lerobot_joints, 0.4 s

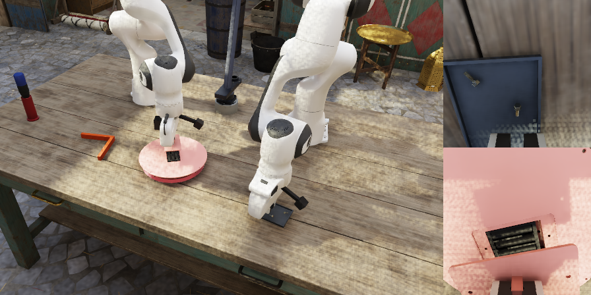R joints 16 17 25 137 -15 28 -57, 431 -22 867, 1 0 -100, 94 35 1, 7. L joints -14 24 11 141 -15 17 -90, 533 364 800, 0 0 -100, 98 -18 0, 10. Camera 1332 540 1603, -74 -31 -59, -40 92 2
{"right_j1.pos": 15.7, "right_j2.pos": 17.2, "right_j3.pos": 24.9, "right_j4.pos": 136.8, "right_j5.pos": -15.3, "right_j6.pos": 28.2, "right_j7.pos": -57.0, "right_grip.pos": 8, "left_j1.pos": -14.3, "left_j2.pos": 23.6, "left_j3.pos": 11.1, "left_j4.pos": 140.6, "left_j5.pos": -15.0, "left_j6.pos": 16.6, "left_j7.pos": -90.0, "left_grip.pos": 12}

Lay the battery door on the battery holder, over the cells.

{"right_j1.pos": 16.1, "right_j2.pos": 18.1, "right_j3.pos": 24.4, "right_j4.pos": 136.7, "right_j5.pos": -16.1, "right_j6.pos": 27.5, "right_j7.pos": -56.4, "right_grip.pos": 0, "left_j1.pos": -14.3, "left_j2.pos": 23.6, "left_j3.pos": 11.1, "left_j4.pos": 140.6, "left_j5.pos": -15.1, "left_j6.pos": 16.7, "left_j7.pos": -90.0, "left_grip.pos": 12}
